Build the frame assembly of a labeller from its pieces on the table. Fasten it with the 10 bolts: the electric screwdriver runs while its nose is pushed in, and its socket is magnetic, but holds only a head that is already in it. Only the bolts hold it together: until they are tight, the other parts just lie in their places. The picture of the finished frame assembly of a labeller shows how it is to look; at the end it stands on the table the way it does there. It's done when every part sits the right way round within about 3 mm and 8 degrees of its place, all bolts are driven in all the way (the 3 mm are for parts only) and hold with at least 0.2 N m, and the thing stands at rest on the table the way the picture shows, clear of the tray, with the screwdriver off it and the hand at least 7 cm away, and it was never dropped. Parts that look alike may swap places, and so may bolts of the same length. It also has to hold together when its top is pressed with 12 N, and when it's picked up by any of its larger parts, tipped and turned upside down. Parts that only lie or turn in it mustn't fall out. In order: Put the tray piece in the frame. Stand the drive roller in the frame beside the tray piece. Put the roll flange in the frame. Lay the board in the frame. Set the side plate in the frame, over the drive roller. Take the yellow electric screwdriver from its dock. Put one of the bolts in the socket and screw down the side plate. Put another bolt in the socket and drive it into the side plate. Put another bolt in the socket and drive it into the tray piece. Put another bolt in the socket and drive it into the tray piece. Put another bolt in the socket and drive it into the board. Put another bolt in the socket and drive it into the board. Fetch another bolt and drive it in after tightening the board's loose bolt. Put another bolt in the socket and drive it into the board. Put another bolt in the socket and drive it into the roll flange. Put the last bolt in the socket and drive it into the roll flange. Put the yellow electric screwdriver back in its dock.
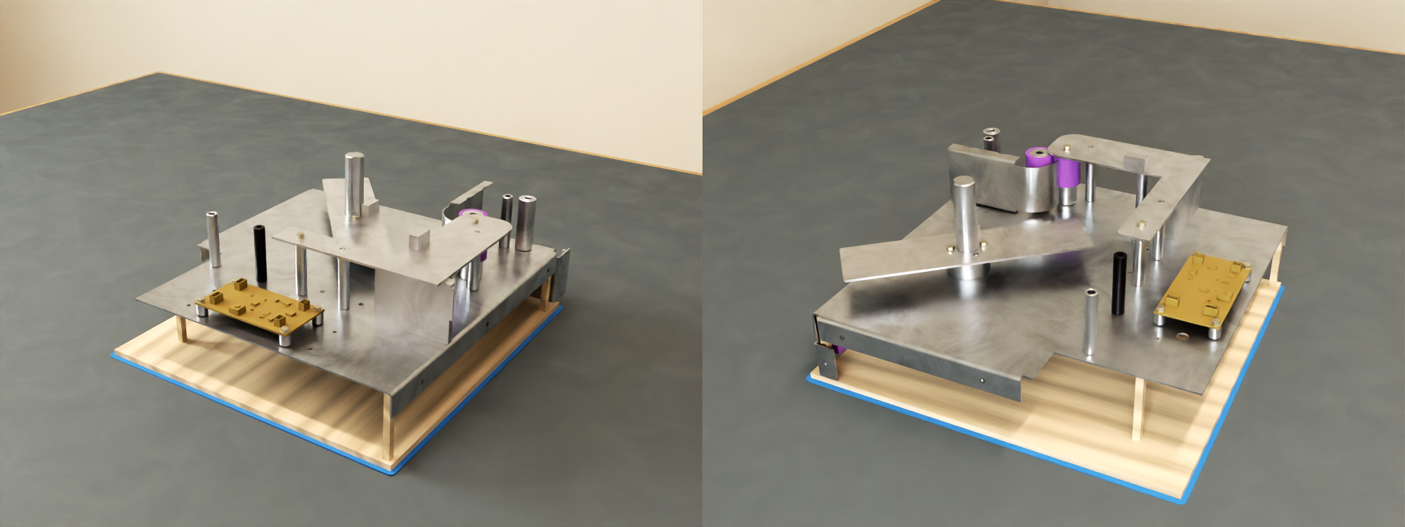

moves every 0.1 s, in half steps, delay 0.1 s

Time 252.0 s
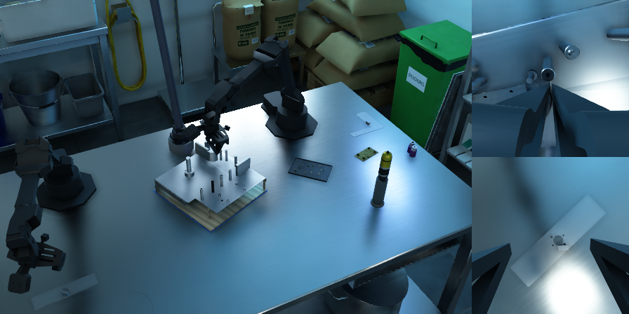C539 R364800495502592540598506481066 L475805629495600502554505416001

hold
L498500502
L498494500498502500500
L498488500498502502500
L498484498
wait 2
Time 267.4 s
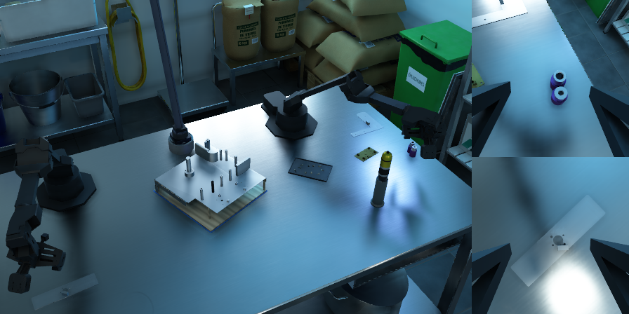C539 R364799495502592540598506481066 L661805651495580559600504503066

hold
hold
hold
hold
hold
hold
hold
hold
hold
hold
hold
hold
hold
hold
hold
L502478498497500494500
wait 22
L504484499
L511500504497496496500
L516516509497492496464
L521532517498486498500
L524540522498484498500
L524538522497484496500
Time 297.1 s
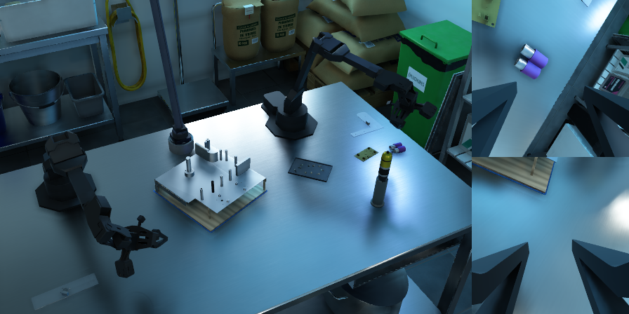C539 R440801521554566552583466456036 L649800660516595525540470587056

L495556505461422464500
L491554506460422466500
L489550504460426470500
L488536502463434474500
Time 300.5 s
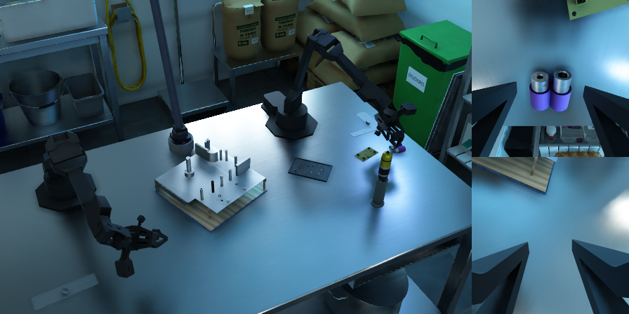C539 R440801521554566552583466456036 L645821661528595509459504591056

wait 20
L508490497
L510500498
L513510502500500498500
L515522506500498498500
L515526508
L517526505500496498500
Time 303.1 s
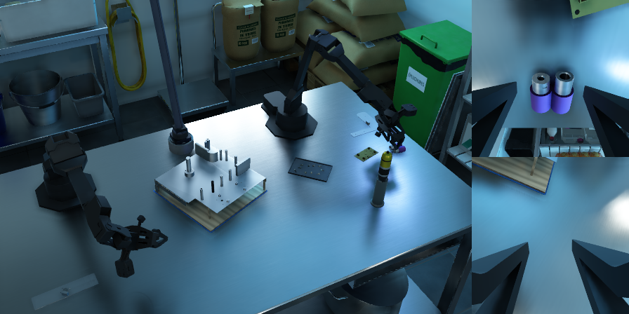C539 R440801521554566552583466456036 L646823661529595509459504591056

L515526506
L513522506
L513516504
L511508502
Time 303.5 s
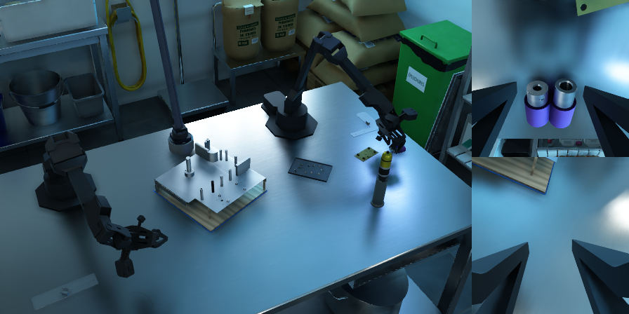C539 R440801521554566552583466456036 L647828662528596509458503591056

L508504501
L506500501
L506494499
L508486499497500496500
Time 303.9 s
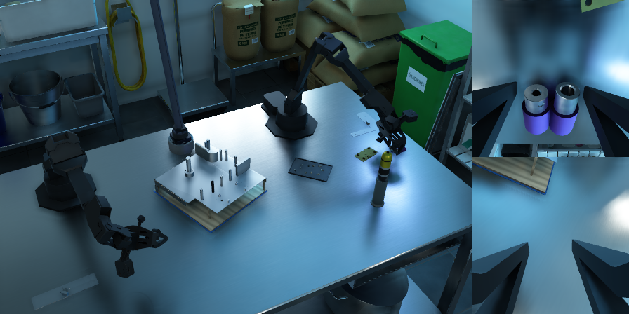C539 R440801521554566552583466456036 L648830662528595509458503591056

L508484497497500496460
L508482497497500496460
L508482497497500496460
L508482497497500496460
L508482497497500494490
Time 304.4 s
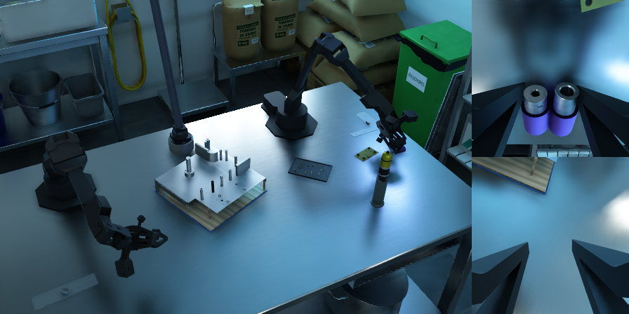C539 R440801521554566552583466456036 L648830663528596509458503591041

L508482497497500494490
L508482497497500494490
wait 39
R509472503493498493500 L510478496
R520462509488496488500 L511466494497500494500
R540452520481492481500 L515454491495500493500
R562444532473486474500 L514442489
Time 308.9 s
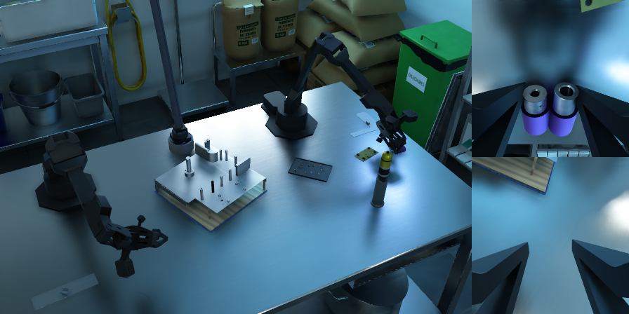C539 R441801521555566551583464458036 L648830663528596510458503591041

R581436545466480469500 L518430485494502491500
R597432559459476464500 L517422481495504493500
R605430569454474459500 L517412471495508493500
R611426579452474455500 L517398457493512493500
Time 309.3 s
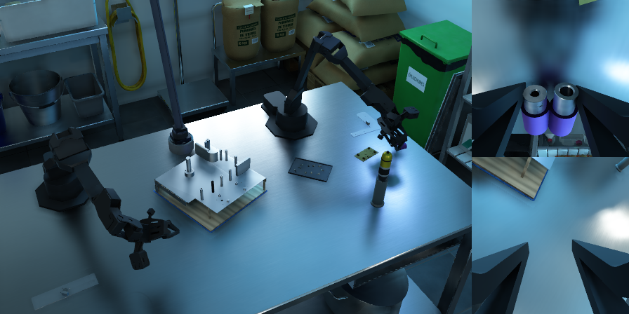C539 R452798527558566547581448473036 L649824662528596509459503591041

R610420585449472452500 L514386441493516493500
R606418587449472452500 L510376427493520495500
R600416586450474454500 L502366418491524497500
R589416582452476455500 L493358414490528500500
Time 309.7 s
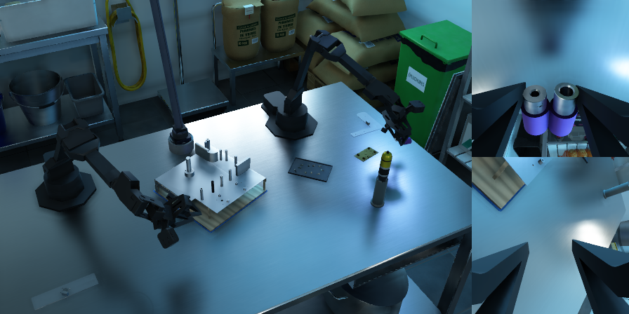C539 R469793540566563541569427503036 L650812654527596506467504594041

R576418576456480459500 L486350415490530500500
R559422563464484466500 L476346419488532500500
R543428548473490472500 L467344424488534500500
R528438532482494479500 L458344430486536502500
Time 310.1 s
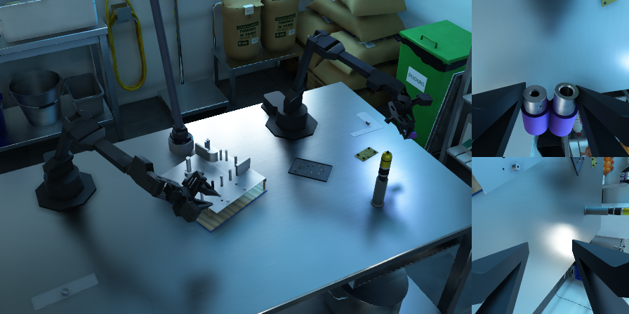C539 R481787552572560536553420527036 L647794641524597499483505598041

R515448518487496484500 L450346433486536502500
R507460505492498489500 L441352437486540502500
R502466498495500493500 L432366434484542501500
R502468498 L428396425484548503500
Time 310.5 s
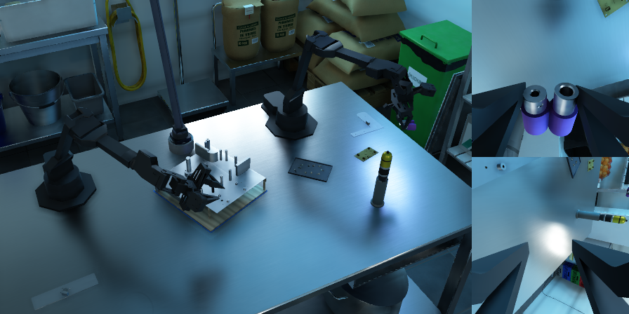C539 R484786554573558535549419532036 L639776631518598490504509600041

L424420413485550505500
L420438402483554505500
L415458395483556505500
L408466390479558506500
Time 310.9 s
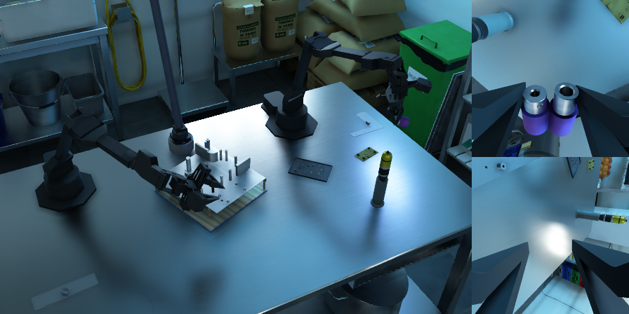C539 R484786554573558535549419532036 L628766618509597480531516594041

L402466391478558504500
L397466394476558504500
L392464401476558504500
L387462408476558504500
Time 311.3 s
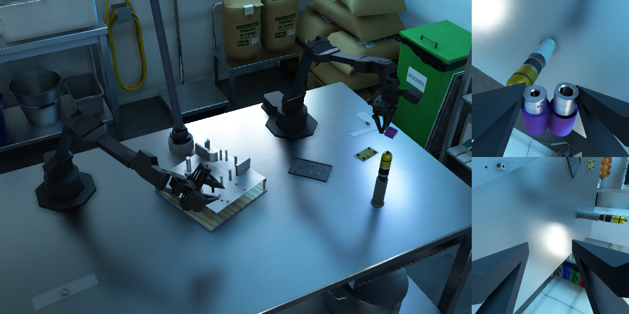C539 R484786554573558535549419532036 L612763601498595469558527577041

L384462414476558504500
L381460419474558504500
L376460426474558504500
L373460432472558505500
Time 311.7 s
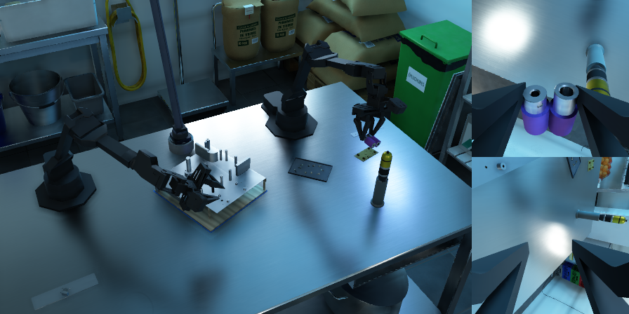C539 R484786554573558535549419532036 L594760587484591462578536552041

L368458439472556505500
L367458446473556507500
L366456452473556507500
L363456460471558507500
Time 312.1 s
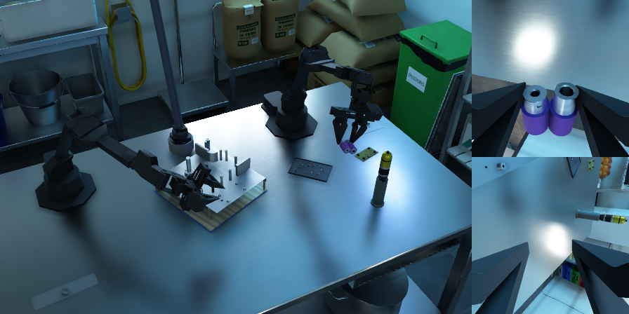C539 R484786554573558535549419532036 L574756578468585458588543520041

L361454469471556507500
L358454475469556507500
L360460477469554507500
L364472476469552509500
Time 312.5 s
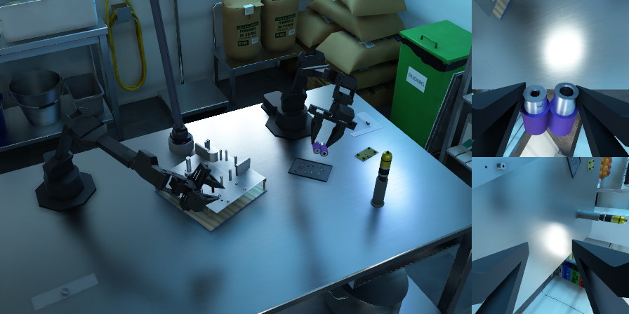C539 R484786554573558535549419532036 L553752573452578460587547486041

L372488473469548511500
L377510470472546513500
L383532467472542515500
L389554466474538515500
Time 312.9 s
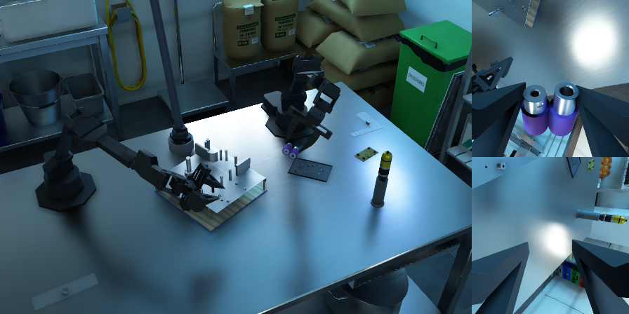C539 R484786554573558535549419532036 L533753568437570465577547456041

L395568467476534516500
L400576470476530514500
L403578476474526515500
L404580482474522513500
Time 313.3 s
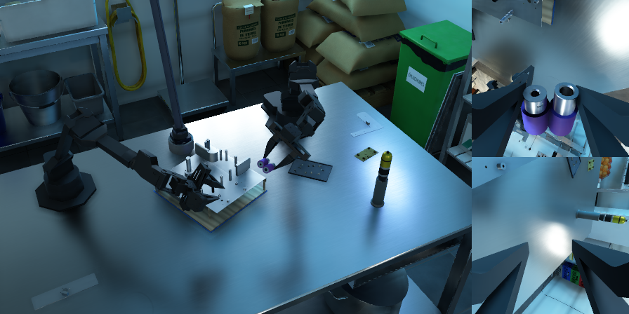C539 R484786554573558535549419532036 L516766563426561470563545436041

L406580486474520513500
L413580490475518510500
L424572493477514508500
L439560496481510505500
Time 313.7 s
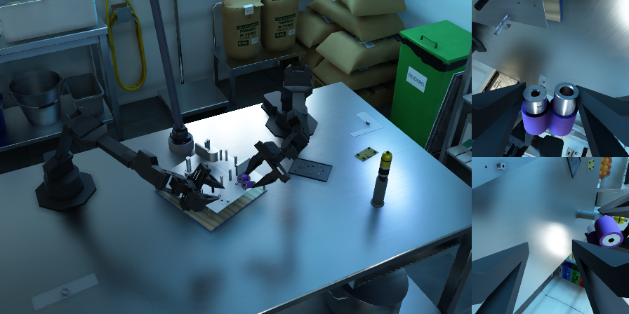C539 R484786554573558535549419532036 L502781561420553472552538423041

L453542498484506503500
L469522499
L484502499492502503500
L495476497492500503500
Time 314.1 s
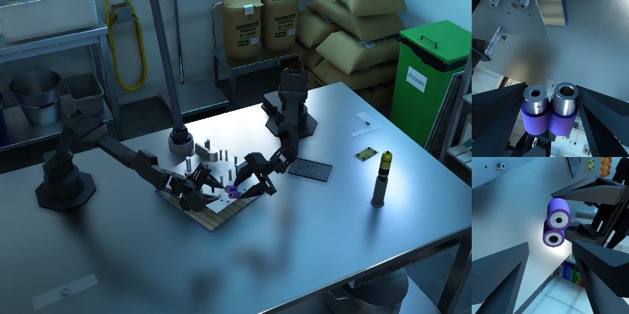C539 R484786554573558535549419532036 L495790561419551472548533419041

L502462498490500502500
hold
L502460498
hold
hold
hold
L502460498
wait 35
R506476499499500494500
R514486502
R525494506
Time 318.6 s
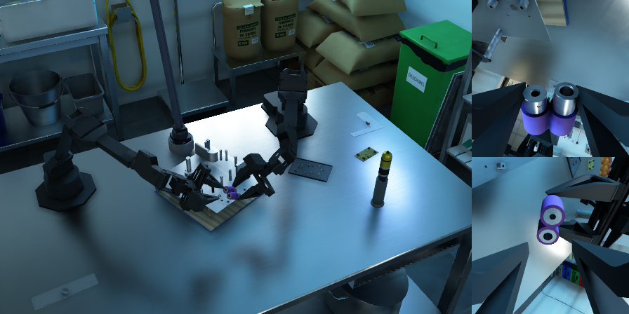C539 R484786554573558535549419532036 L495791561418551472548532418041

R534502510501500494500
R539504516
R541504517
R539500516501500492500
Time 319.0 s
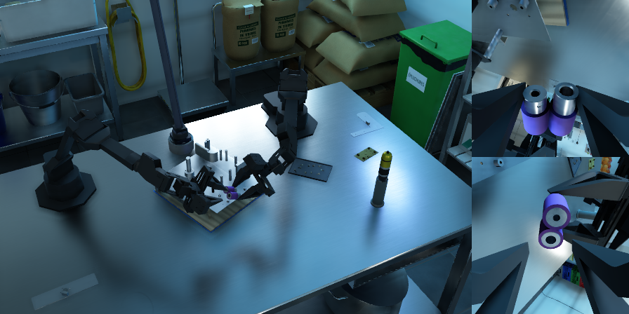C539 R488790556574558536549418531036 L495791561418551472548532418041

R535496512
R528492509
R523488506
hold
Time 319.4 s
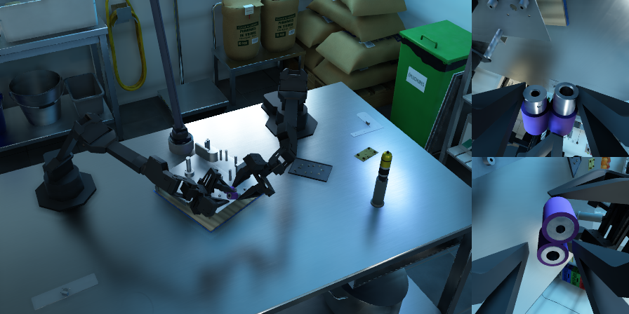C539 R492793558574557536548418530036 L495790561418551472548532418041

R513480502
R508474501
R504466499497500492464
R504462501
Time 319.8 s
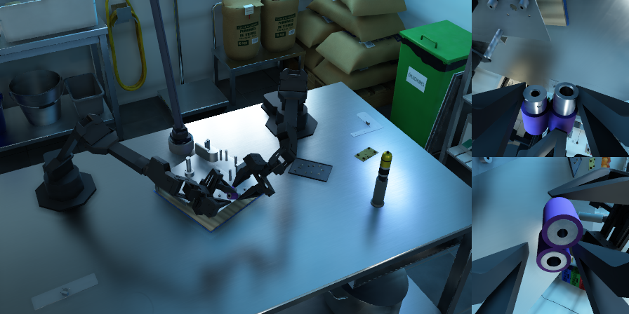C539 R493794558574557536548418530036 L495790561418551472548532418041

hold
hold
R502464498
hold
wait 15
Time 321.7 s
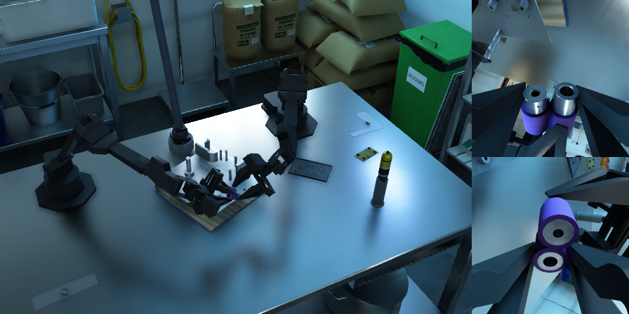C539 R493793558574556537548417530023 L495791561419551472548532418041

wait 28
L502464498
L500464498494500501515
hold
L502462500
L505452503490500502500
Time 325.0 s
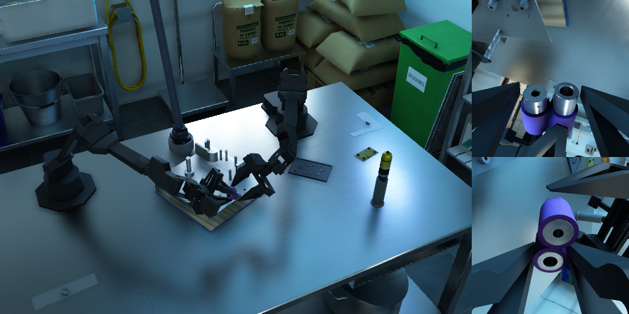C539 R493793558574556536548417530023 L495791561419551472548532418056

L511444504
L517438507
L524428508
L532422511490500502500
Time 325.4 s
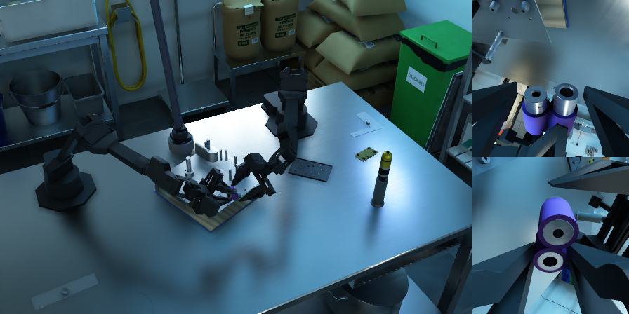C539 R493793558574556536548417530023 L496790562419551472548532418056

L539416514490500500510
L553406513487500496500
L569398513485498492500
L591398513484496489500
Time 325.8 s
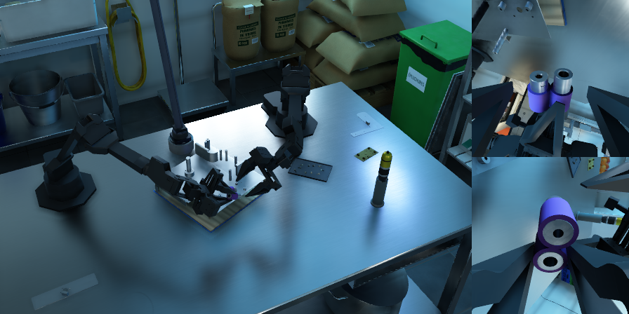C539 R493793558574556536548417530023 L502784563419552472548530418066

L612398513483494483500
L631402516484492478500
L641410521485490474500
L646426526487488470500
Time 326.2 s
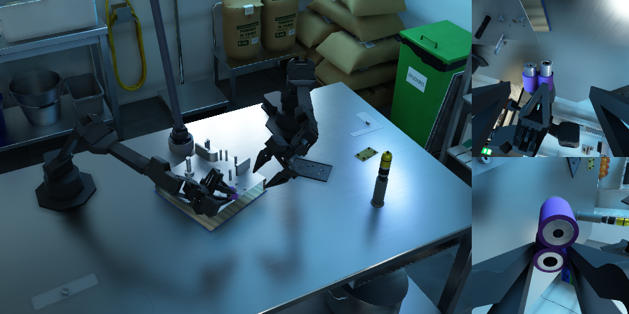C539 R493793558574556536548417530023 L519776565425558468553523418066

L647440532488488467500
L647454540488488467500
L644470549491490469500
L644482557493490469500
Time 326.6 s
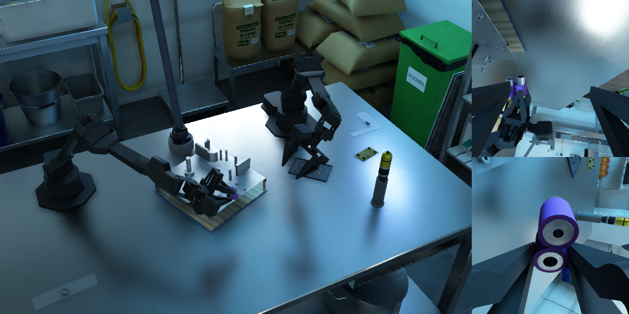C539 R493793558574556536548417530023 L543773569438569462561512421066

L643488565495492468500
L638492572497492468500
L633496579499494470500
L628498584501494469500
